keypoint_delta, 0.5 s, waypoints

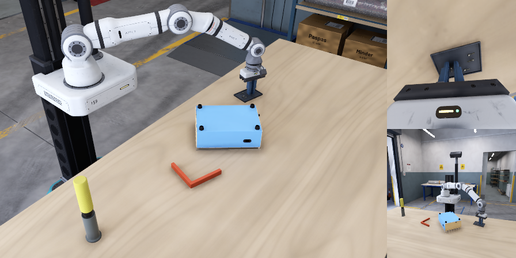R 266 963 1573, 0 100 0, -90 0 -44, 11. Base. Camera 978, 0 60 80, 100 0 0

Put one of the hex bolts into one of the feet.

R500501500490501495510501505 B500500500
